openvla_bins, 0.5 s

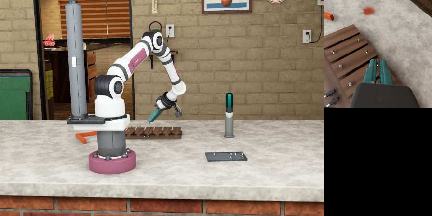R -50 55 2024, -51 59 62, 68 -16 71, 6. Camera 487, -2 -98 -18

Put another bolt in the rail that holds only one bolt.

127 136 131 129 128 129 0
